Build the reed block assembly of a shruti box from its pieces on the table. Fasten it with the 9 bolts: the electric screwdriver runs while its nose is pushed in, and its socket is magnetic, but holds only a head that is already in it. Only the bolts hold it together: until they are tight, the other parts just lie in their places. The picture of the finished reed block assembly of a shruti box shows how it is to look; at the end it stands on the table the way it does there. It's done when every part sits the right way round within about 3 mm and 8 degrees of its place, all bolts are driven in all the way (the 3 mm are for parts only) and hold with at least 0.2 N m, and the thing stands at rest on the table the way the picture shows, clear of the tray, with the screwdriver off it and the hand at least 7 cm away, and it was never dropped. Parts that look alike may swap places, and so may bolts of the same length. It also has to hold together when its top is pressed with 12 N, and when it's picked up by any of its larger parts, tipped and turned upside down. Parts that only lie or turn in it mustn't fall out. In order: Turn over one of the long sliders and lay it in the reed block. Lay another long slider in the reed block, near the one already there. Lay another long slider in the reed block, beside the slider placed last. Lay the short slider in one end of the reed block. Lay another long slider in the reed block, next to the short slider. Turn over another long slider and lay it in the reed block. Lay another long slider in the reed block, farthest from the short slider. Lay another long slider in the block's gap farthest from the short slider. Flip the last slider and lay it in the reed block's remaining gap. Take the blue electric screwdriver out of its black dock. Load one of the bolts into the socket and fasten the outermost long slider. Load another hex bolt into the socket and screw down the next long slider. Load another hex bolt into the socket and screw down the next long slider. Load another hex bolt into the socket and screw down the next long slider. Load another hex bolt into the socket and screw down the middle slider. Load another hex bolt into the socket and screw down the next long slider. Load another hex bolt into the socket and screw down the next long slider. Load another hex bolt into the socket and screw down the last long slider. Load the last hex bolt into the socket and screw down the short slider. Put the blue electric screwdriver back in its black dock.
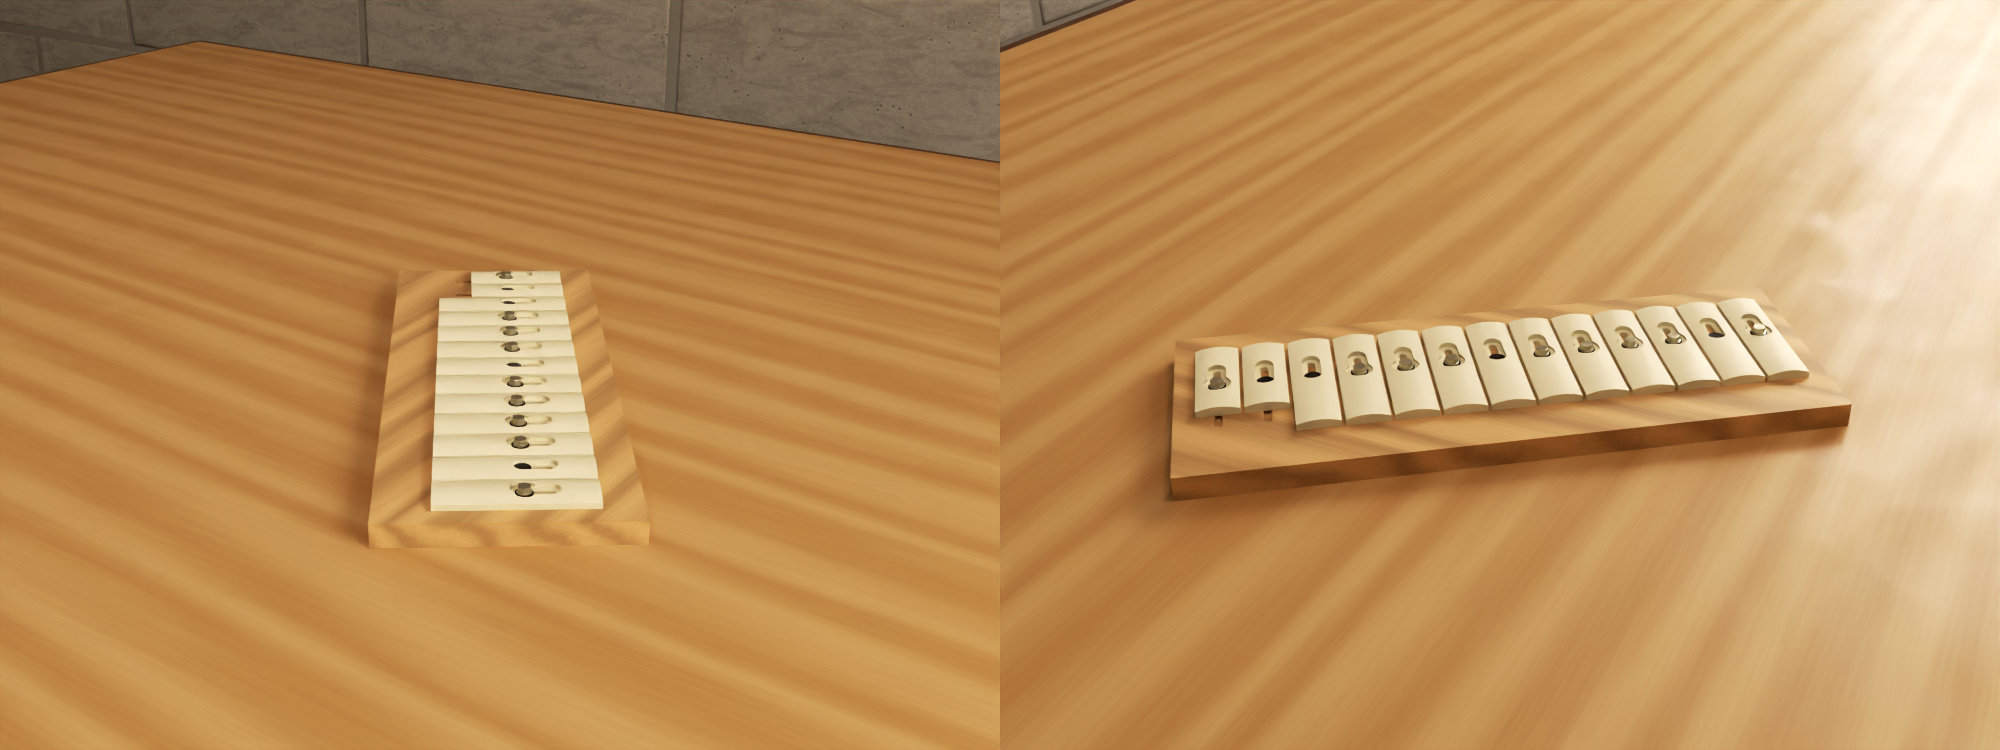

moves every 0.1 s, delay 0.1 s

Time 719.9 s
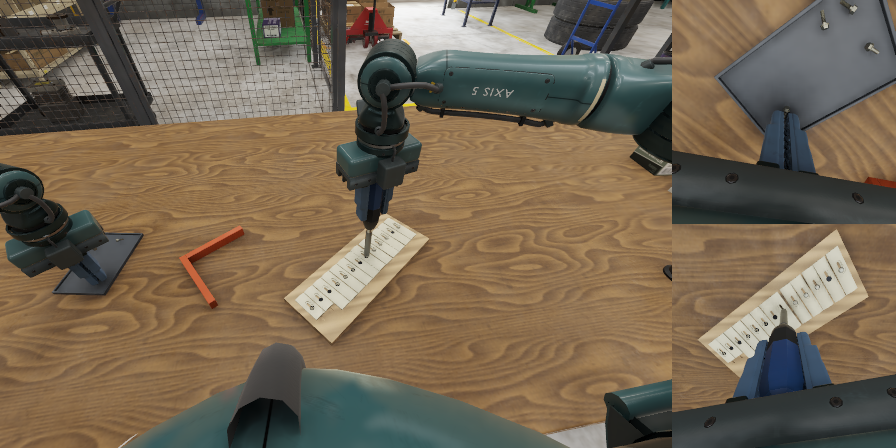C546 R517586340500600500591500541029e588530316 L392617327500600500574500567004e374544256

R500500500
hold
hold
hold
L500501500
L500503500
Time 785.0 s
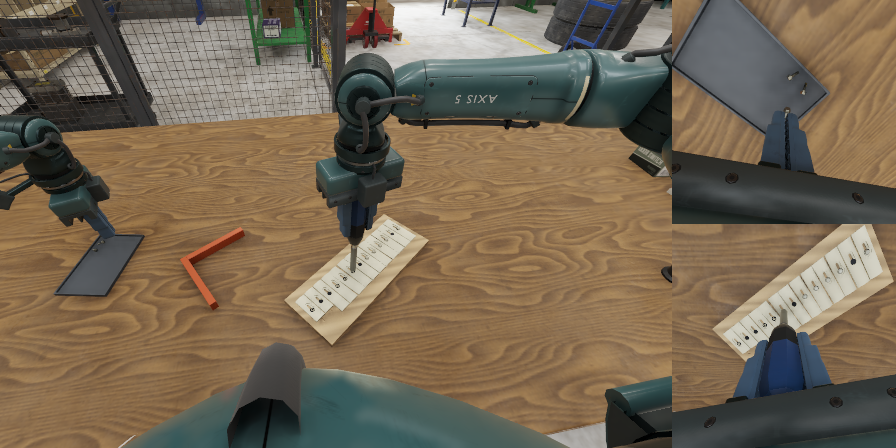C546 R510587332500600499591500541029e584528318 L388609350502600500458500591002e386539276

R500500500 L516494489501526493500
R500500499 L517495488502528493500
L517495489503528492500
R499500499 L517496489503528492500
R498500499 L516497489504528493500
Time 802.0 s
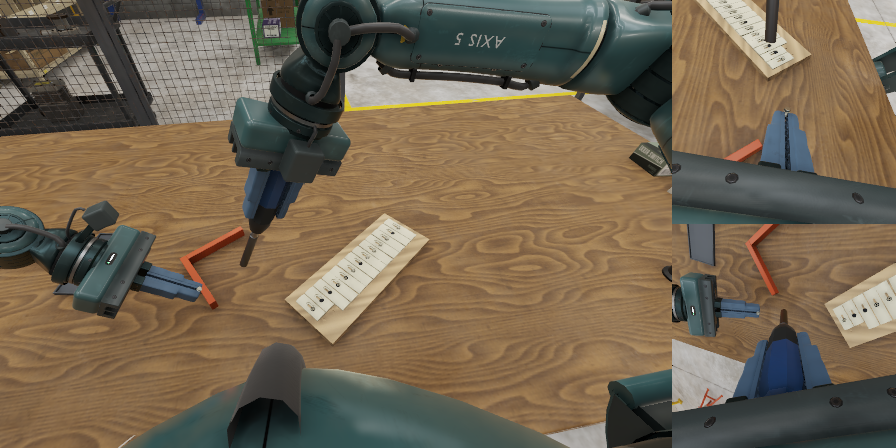C546 R474564315458591496582540540029e570520320 L450597309580559502500504400002e371552242

R473501488502500500500
R486499495
R496499499
hold
hold
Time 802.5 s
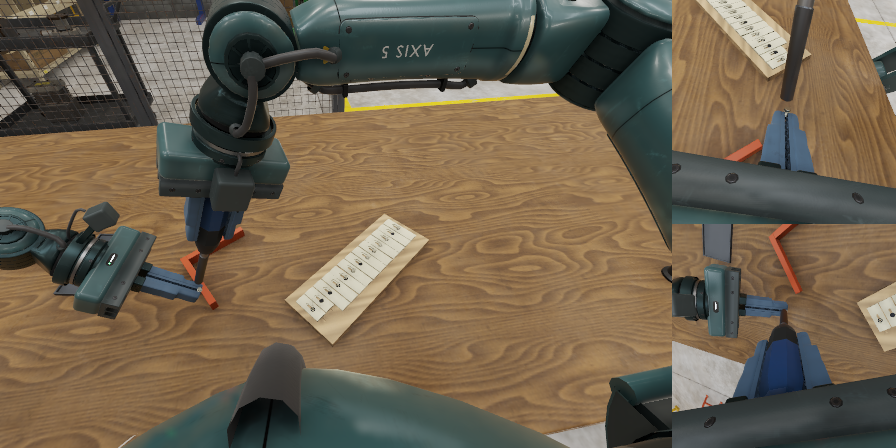C546 R464565310458591498583539541029e562517320 L450597309581559502500504400002e371552242

hold
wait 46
L500499501
L500497502
L500494502
L500493502
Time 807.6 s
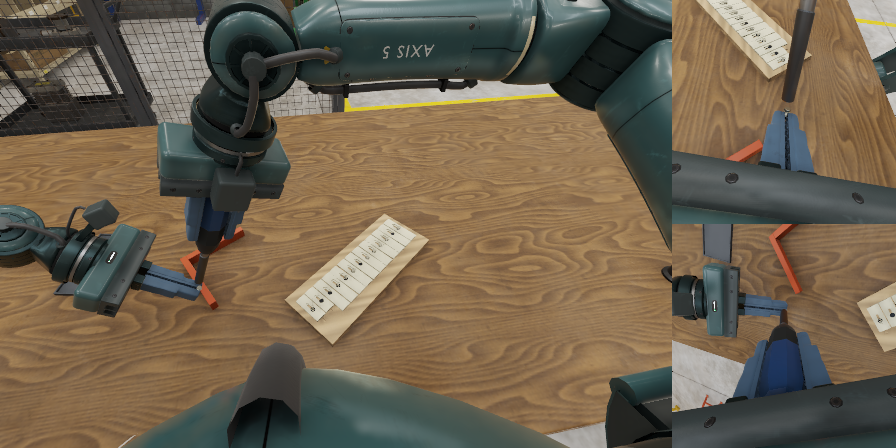C546 R464565310458591498583539541029e562518320 L450596309581559502500504400002e371552243

L500494501
L501495500
L502496499
L502497498
L501498499
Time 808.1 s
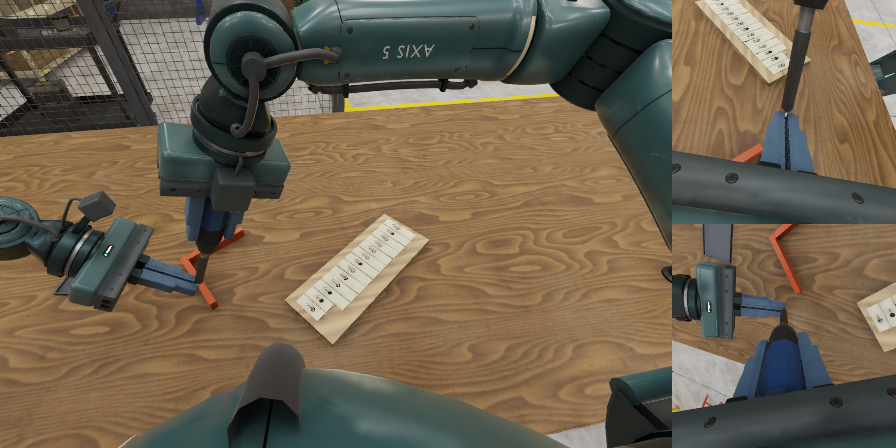C546 R464565310458591498583539541029e562518320 L451594309580559502500504400002e371551243

L499498501
L499498503
L502499503
L504500501
L502500498
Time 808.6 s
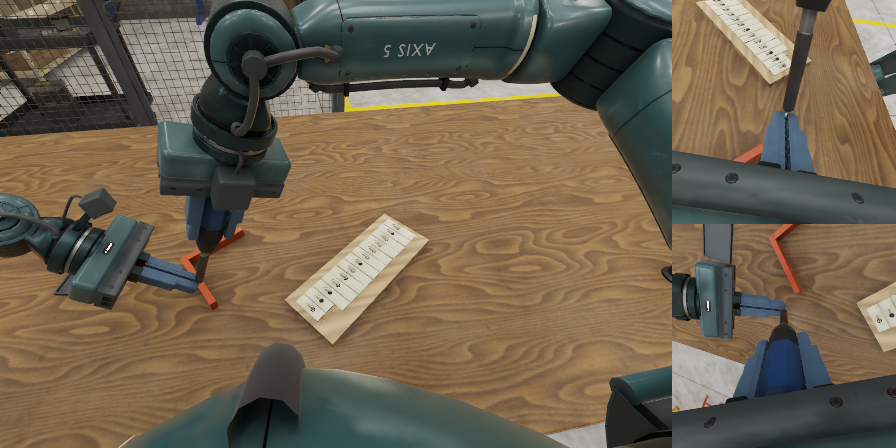C546 R464565310459591499583538541029e562517320 L451593310580560502499504400002e371551243

R499500499500500501500 L500499498
L498498500
L500499502
L502500502
L503500500
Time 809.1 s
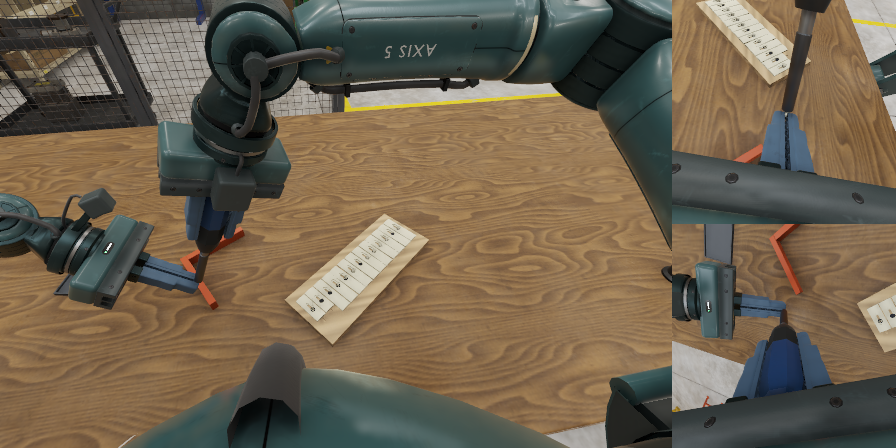C546 R464565310458591499583539541029e562517320 L451593310580559502499504400002e371551243

L502498499
L501496499
L501494499
L502494499
L503494500
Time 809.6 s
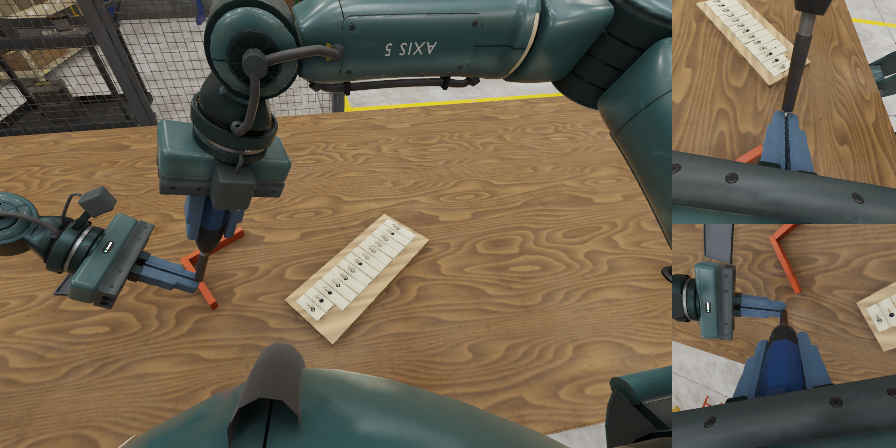C546 R464564310458591499583539541029e562517320 L451592309580560502500504400002e371551243

L503495500501500499500
L502496500
L501497500
L500500500
L500502500
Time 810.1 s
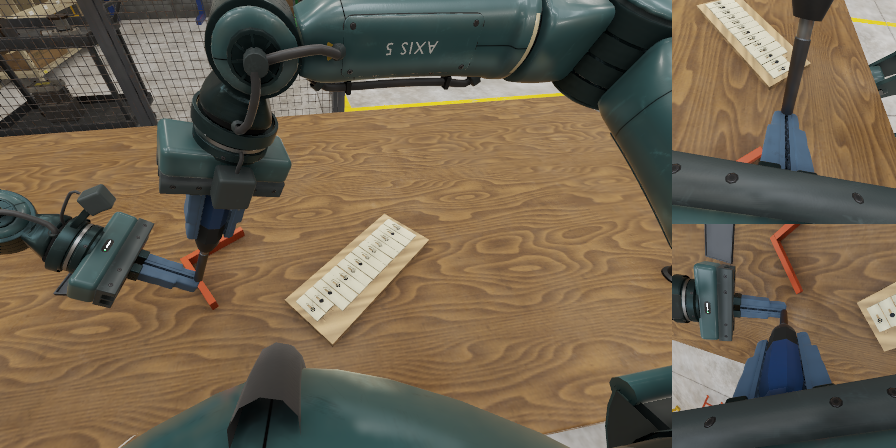C546 R464564310458591499582539541029e562517320 L451592310580560503500505400002e371551243

L500501500
L500500500
L500500500
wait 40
L500500499500500500515
L500500499500500500507
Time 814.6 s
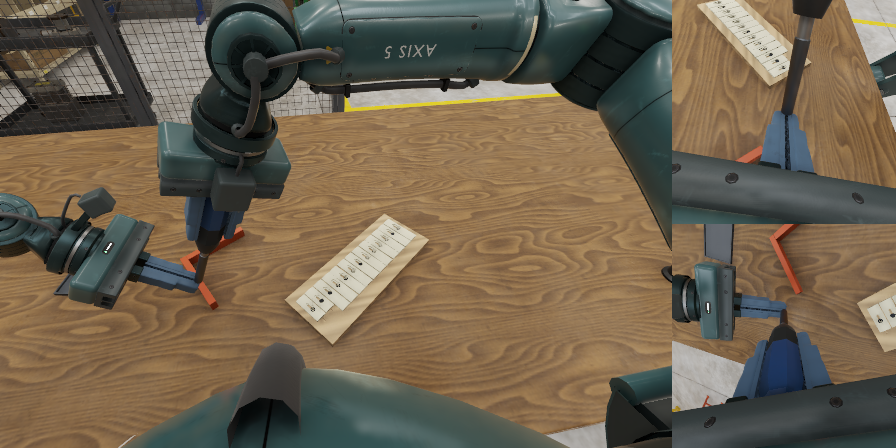C546 R464565310458591499582539541029e562517320 L451593310580560503500505400002e371551243

hold
hold
R500498500 L497499500
R502496501 L490499500
R511498505500500497500 L481496503500500500504
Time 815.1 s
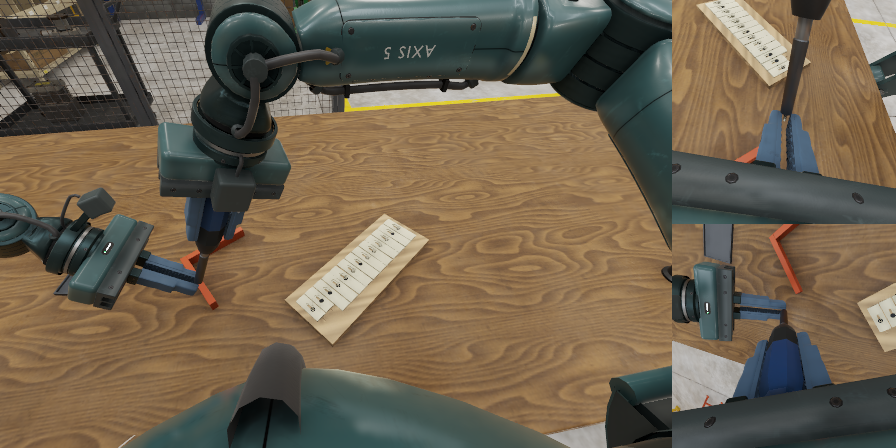C546 R464565310458591499582539541029e562517320 L450592309580560503500505400008e370551242

R527507513500500492500 L472490511
R540514519500500488500 L463489520500500504500
R546516520500500487500 L455495525500501511500
R546514521501500486500 L450502526501502517500e503492517
R546514522501500486500 L449504527501502520500
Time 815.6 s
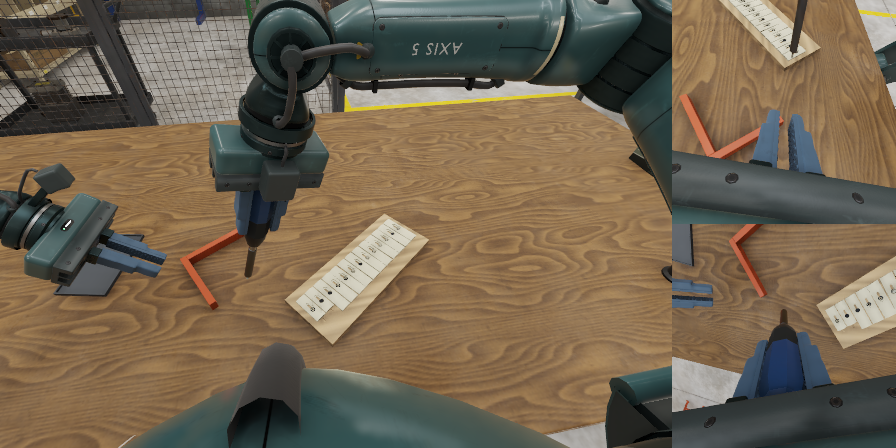C546 R481570318474597499588524541029e572518319 L432589318574567502499505400012e371548245

R546515522500500486500 L449504527501501521500
R546518521500500486500e516500496 L448505527501502521500
R539517517500500488500 L447507527501502521500
R526511511501500492500 L447510527501502522500
R513505505501500495500 L448516526500502522500
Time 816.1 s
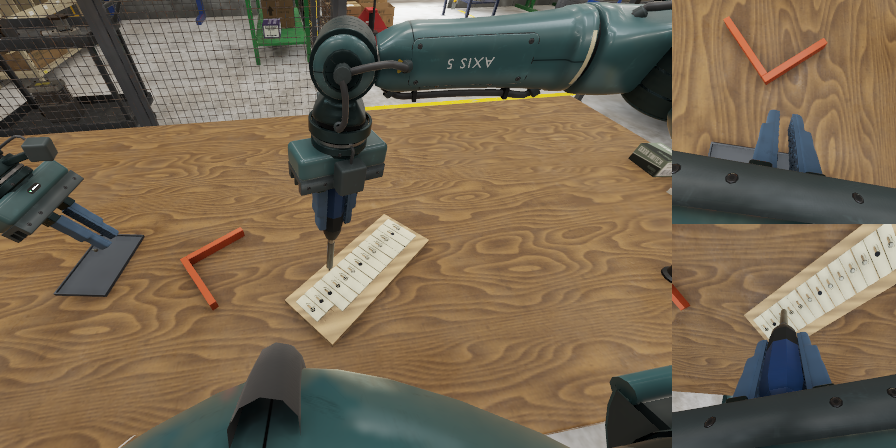C546 R504579328497600499591503541029e580520318 L404592332545589502493505400012e375545257

L450522525500502522500
L453528523500502522500
L457534521501502521500
L465533517501502519500
R500500500 L477523511500502513500
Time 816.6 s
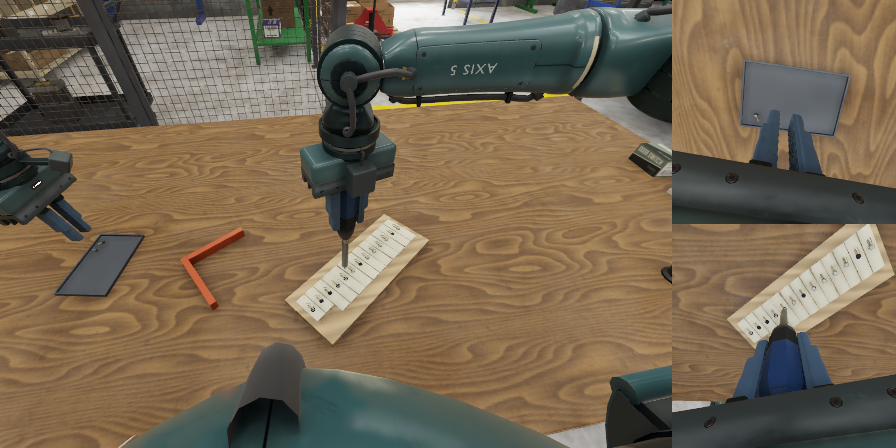C546 R506580329500600500591500541029e580519318 L378607344507600500488501401012e382546270

L488512506500501508500
L495506503
hold
hold
hold
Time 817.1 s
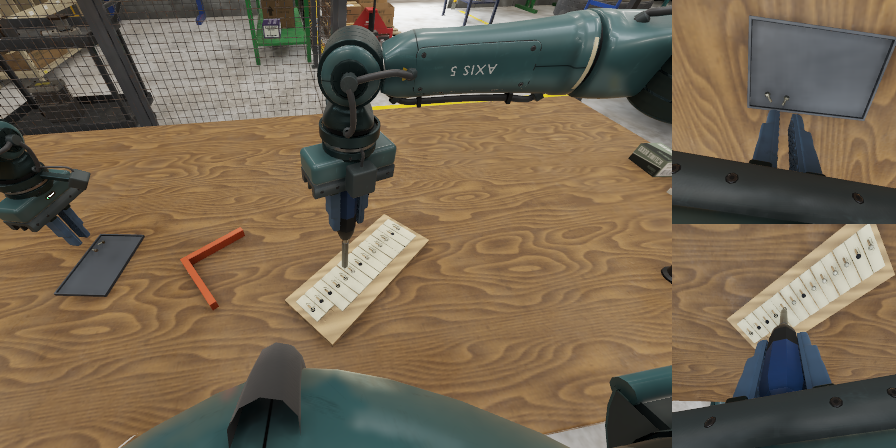C546 R506580329500600500591500541029e580519318 L375610346500600500487500401012e383547272

hold
hold
hold
hold
hold
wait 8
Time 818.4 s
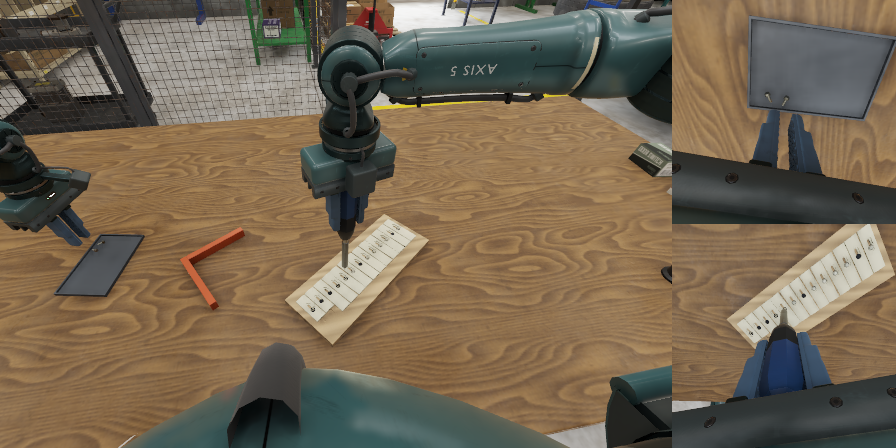C546 R506580329500600500591500541029e580519318 L375610346500600500487500401012e383547272

hold
hold
hold
hold
hold
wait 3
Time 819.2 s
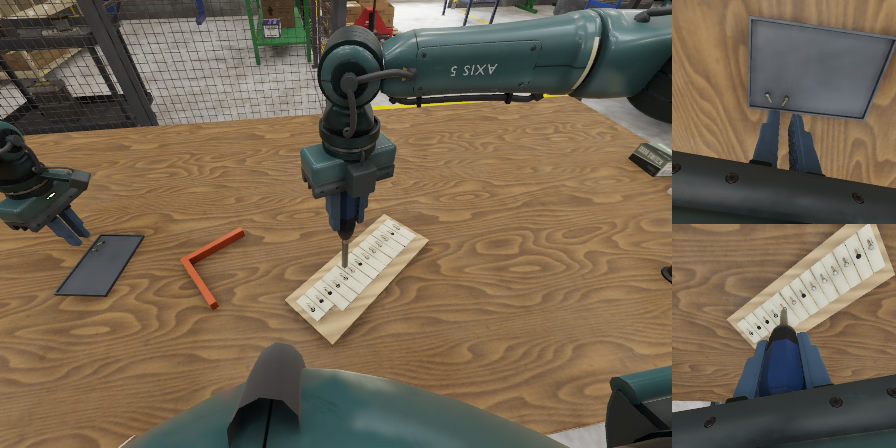C546 R506580329500600500591500541029e580519318 L375610346500600500487500401012e383547272

hold
hold
hold
hold
hold
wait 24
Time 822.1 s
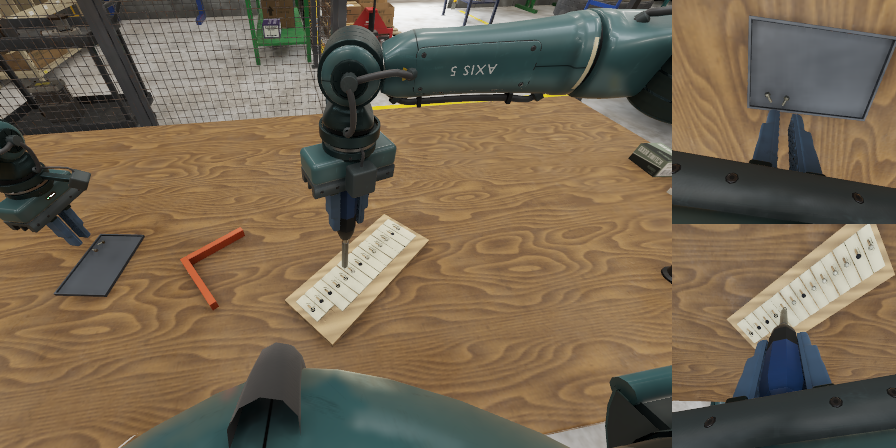C546 R506580329500600500591500541029e580519318 L375610346500600500487500401012e383547272

hold
hold
hold
hold
hold
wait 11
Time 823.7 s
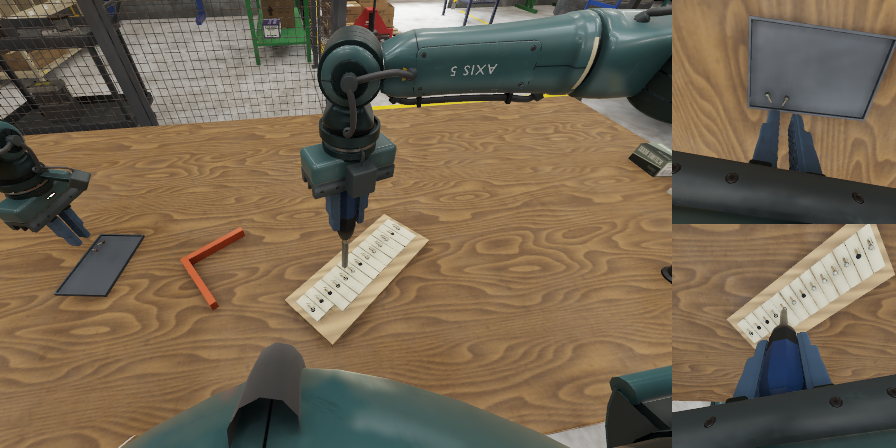C546 R506580329500600500591500541029e580519318 L375610346500600500487500401012e383547272

hold
hold
hold
hold
hold
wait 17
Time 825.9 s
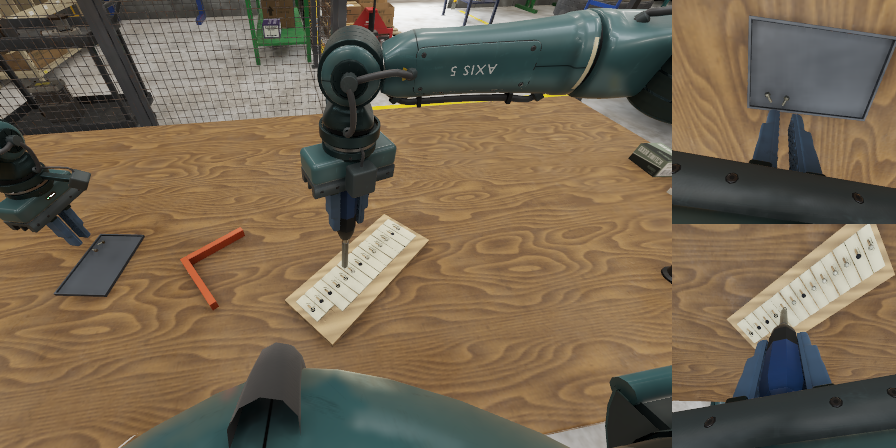C546 R506580329500600500591500541029e580519318 L375610346500600500487500401012e383547272

hold
hold
hold
hold
hold
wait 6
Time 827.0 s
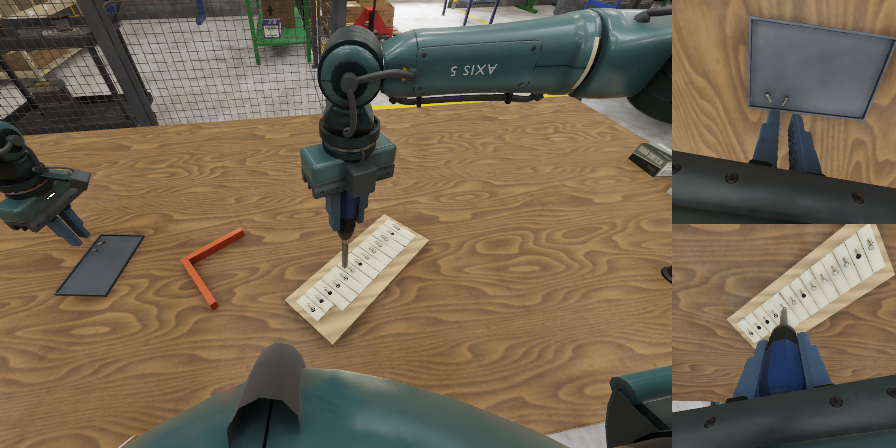C546 R506580329500600500591500541029e580519318 L375610346500600500487500401012e383547272

hold
hold
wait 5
R500500499 L500501500500500500495
R500503498 L500505500
R501507497 L500509500
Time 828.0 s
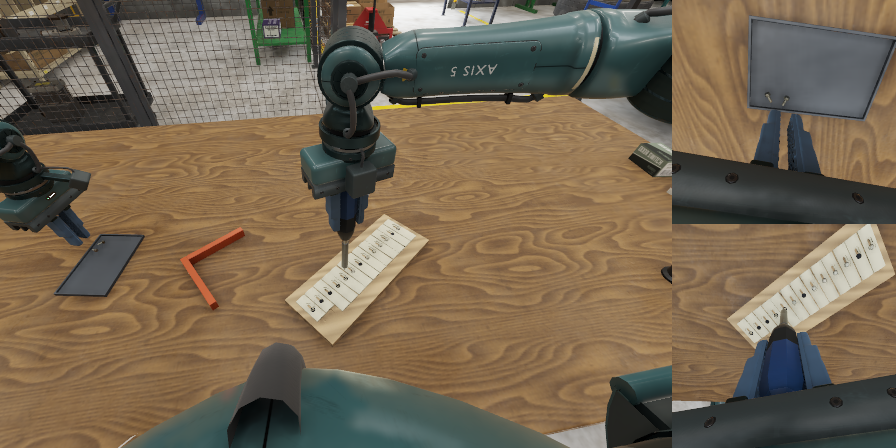C546 R506580329500600500591500541029e580520318 L375611346500600500487500401003e384548272

R501510497 L500512500
R501510498 L500513500
R500508499 L500511500
R500505500 L500509499
R499504501 L500506500
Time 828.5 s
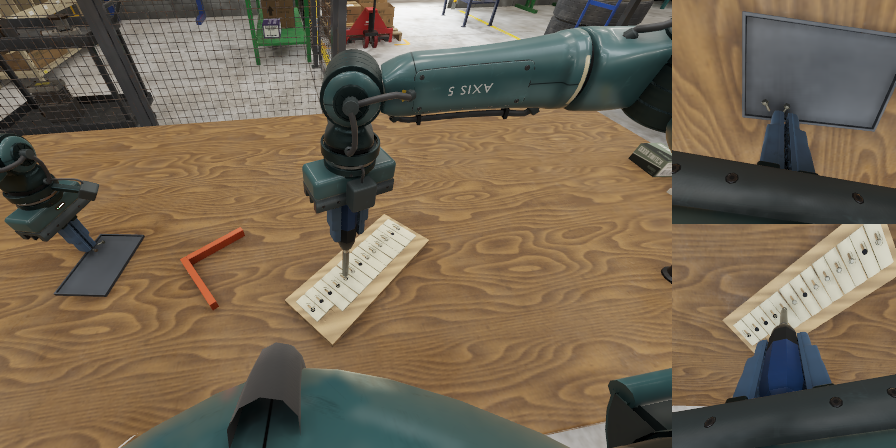C546 R506585328500600500591500541029e580522318 L375617346500600500487500401003e384550272

R499503501 L499503500
R500501499 L500501500
R502501497
R503501499 L505500499
R503501502 L509500498
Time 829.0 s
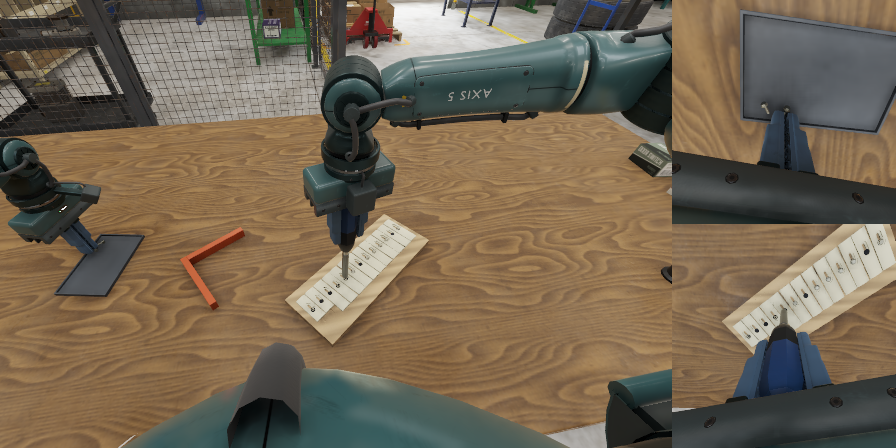C546 R506586328500600501591500541029e581522318 L376618346500600500487500401003e384550272

R500501502 L512500498
R498500500 L513500498
R499499498 L513499498
R502499498 L511499498
R501499501 L509499499
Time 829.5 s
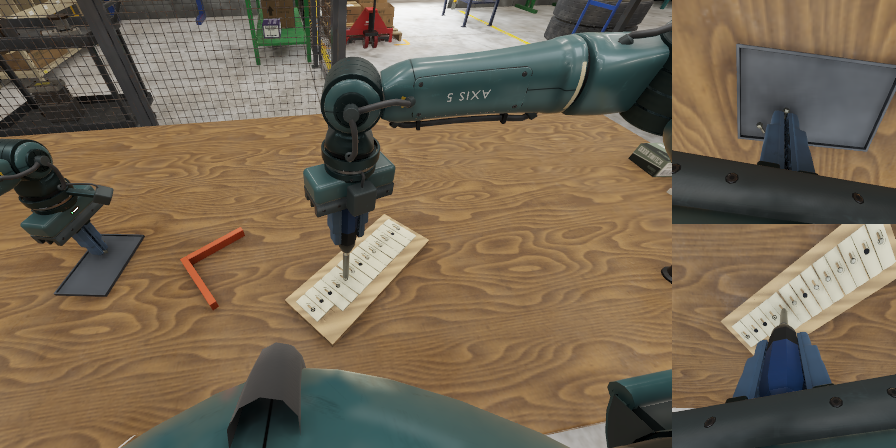C546 R507586328500600500591500541029e581523318 L382618345500600500487500401003e383550271

R498499503 L506500500
R497499501 L503500500
R498499498
R500499499 L499500500
R501500501 L498500501
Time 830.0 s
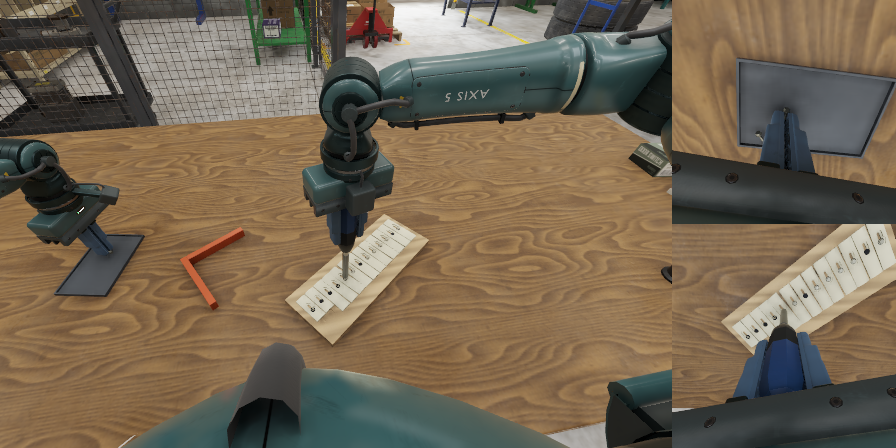C546 R506586328501600500591499541029e580523318 L383618345500600500487500401003e383550271

hold
R500501501 L500500500500500500509
hold
hold
hold
